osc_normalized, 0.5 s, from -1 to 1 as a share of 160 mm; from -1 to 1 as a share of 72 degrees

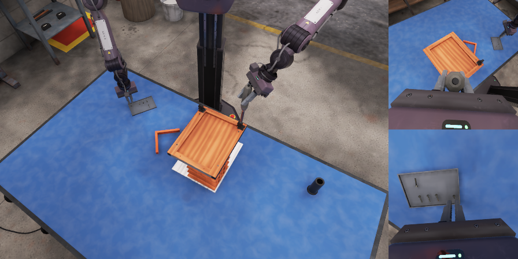R 339 -385 38, 0 0 -100, 60 -80 0, 7. L 505 245 389, 29 -52 -80, -87 -50 0, 29. Base. Camera 1208 247 1186, -54 -16 -83, -23 97 -4

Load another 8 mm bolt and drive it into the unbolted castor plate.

[0.002, 0.001, 0.000, 0.000, 0.000, 0.000, 0.84, -0.003, 0.065, -0.245, 0.000, 0.000, 0.000, 1.00, 0.000, 0.000, 0.000]
